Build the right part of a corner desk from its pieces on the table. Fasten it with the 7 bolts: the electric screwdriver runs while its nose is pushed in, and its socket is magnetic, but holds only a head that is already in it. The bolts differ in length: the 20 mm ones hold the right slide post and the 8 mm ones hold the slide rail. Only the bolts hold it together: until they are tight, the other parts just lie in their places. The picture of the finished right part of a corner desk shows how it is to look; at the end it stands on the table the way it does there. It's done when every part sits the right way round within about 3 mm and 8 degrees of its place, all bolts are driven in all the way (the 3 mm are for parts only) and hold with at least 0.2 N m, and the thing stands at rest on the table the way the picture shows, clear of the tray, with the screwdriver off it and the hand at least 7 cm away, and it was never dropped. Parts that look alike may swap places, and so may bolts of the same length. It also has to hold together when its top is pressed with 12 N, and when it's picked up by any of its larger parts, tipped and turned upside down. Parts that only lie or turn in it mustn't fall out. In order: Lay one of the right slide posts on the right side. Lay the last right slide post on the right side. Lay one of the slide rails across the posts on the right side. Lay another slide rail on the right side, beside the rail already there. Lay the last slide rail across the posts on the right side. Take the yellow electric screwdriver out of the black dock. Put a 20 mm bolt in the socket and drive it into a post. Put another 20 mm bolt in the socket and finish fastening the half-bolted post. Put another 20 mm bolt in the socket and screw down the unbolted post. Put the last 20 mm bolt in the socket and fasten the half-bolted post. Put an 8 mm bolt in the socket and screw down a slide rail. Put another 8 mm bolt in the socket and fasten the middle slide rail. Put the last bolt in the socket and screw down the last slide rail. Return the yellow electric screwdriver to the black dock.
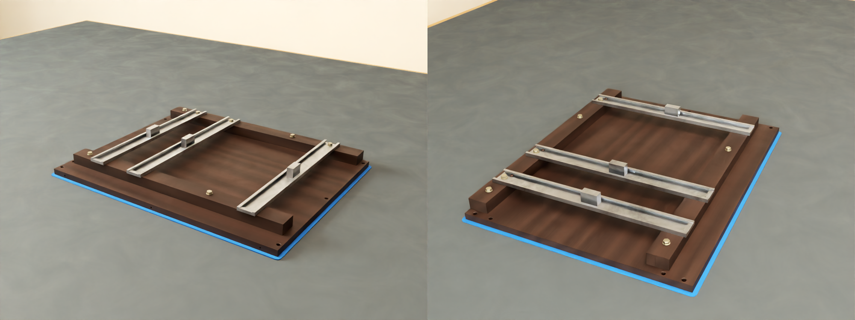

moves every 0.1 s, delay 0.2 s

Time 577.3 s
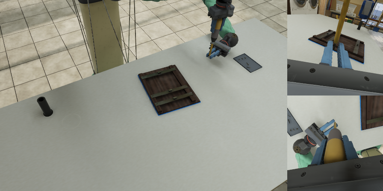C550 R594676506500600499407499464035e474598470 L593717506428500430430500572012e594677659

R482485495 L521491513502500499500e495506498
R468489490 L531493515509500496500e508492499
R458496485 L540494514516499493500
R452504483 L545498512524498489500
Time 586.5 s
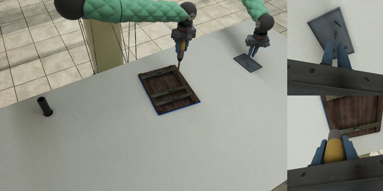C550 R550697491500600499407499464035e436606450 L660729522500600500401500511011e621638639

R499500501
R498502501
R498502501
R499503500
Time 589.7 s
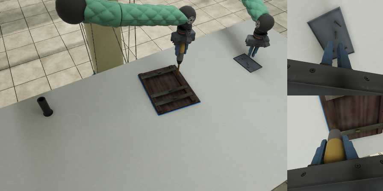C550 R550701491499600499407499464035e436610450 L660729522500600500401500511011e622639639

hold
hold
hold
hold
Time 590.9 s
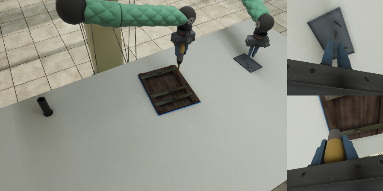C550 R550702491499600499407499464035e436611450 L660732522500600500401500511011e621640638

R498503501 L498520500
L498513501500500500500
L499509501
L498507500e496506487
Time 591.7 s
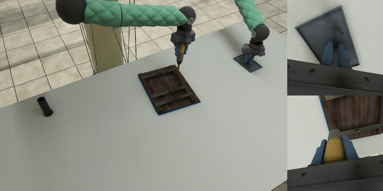C550 R550702491499600499407499463035e436611450 L660744522500600500401500510011e619645634

hold
hold
hold
hold
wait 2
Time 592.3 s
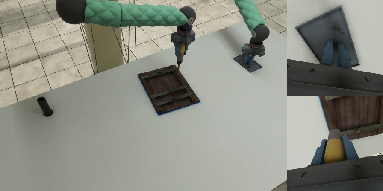C550 R550702491499600499407499464035e437611450 L660744522500600500401500510011e619645634

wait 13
L499500500500500500497
hold
hold
L498500501500500500497
hold
hold
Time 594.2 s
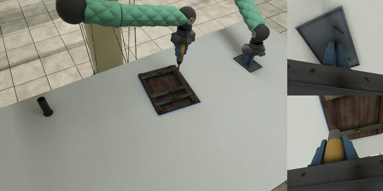C550 R550702491499600499407499464035e437611450 L660744522500600500401500510001e619645634

hold
hold
hold
hold
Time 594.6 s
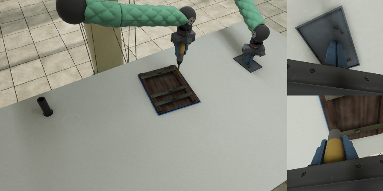C550 R550702491499600499407499464035e437611450 L660744522500600500401500510001e619645634

hold
hold
hold
hold
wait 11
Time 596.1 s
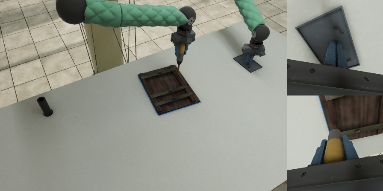C550 R550702491499600499407499464035e437611450 L660744522500600500401500510002e619645634

hold
hold
hold
hold
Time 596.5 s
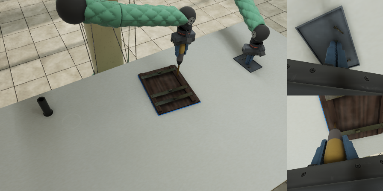C550 R550702491499600499407499464035e437611450 L660744522500600500401500510002e619645634

hold
hold
hold
hold
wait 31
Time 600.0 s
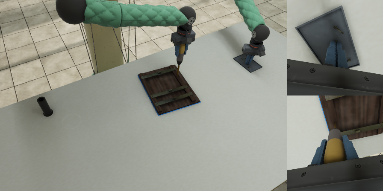C550 R550702491499600499407499464035e437611450 L660744522500600500401500510002e619645634

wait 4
R498502501 L498498501
R498499501 L497493501
R499496501 L495485501499500500500
R499493501 L488476500497501501500
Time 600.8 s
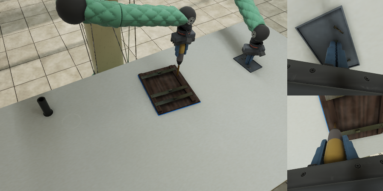C550 R550702491499600499407499464035e437611450 L660744522500600501401500510002e619645635

R501488502 L478472499492502503500
R505479503 L466471497484503506500
R512469505 L456473495476504508500
R519464508 L449477495471505510500e497495540
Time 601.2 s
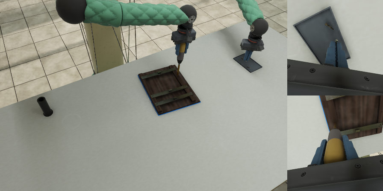C550 R552697492500600499407499464035e437608450 L651734521495599488401497513002e620640645

R525462509 L447482494469505511500
R531463510 L448485492468505510500
R531469509 L451488491470505509500
R530473509501501499500 L456489492472504508500
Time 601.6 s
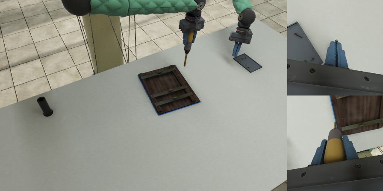C550 R562683495500600499407499464035e446601453 L630726518480584449403492523002e618637664

R527477508 L461489492474503507500e485522515
R526480508 L464490493475502506500
R525482509 L467490493477502505500
R526485511 L467491494478502506500
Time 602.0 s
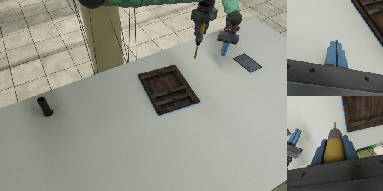C550 R575673499500600500406500465035e457597458 L613722514470556423405493531002e613643674

R526486510 L469490492478501505500
R526487510 L470492491477501505500
R524489509 L471492490478501505500
R519495507 L478493489483500504500
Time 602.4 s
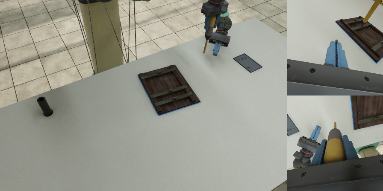C550 R587668503500600500406500465035e467595464 L600718511465527410407497535002e593669679

R513499505 L485494488489499502500
R506500503 L492497492494499501500
L497498498
hold
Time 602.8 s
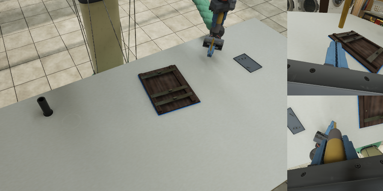C550 R594668506500600500407500464035e473595468 L594717506465510407406500535002e579684677

hold
hold
hold
hold
hold
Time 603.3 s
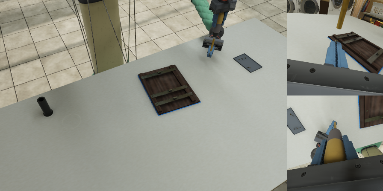C550 R594668506500600500406500465035e473596469 L594717506465509407406500535002e577686677

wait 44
R498501501
R498506503
R498509504
R498509504
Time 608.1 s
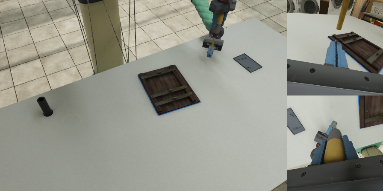C550 R594670506500600500406500465035e473597469 L594717506465509407406500535002e577686677

R498505503
hold
hold
hold
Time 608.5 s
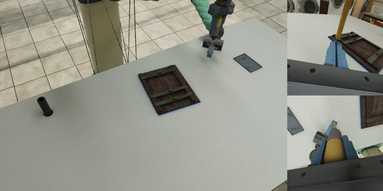C550 R594673507500600500406500465035e473598469 L594717506465509407406500535002e577686677

R499498500
hold
hold
R498497501
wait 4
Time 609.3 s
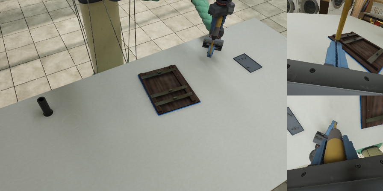C550 R594673507500600500406500465035e473598469 L594717506465509407406500535002e577686677

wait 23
R498498500
R497499500
R497499500
R498499500
R498499500
R498500501
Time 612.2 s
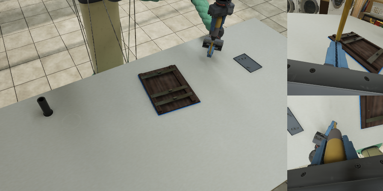C550 R593674506500600500406500465035e473599469 L594717506465509407406500535002e577686677

R498501501 L499497500
R499501501
R499502501
R498502501
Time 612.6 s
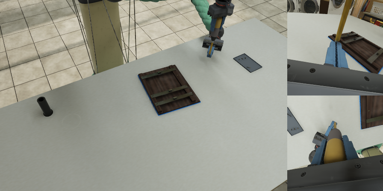C550 R593674507500600500406500465035e473599469 L594717506465509407406500535002e577686677

R497502501
R497502501
R497502500
R497502500
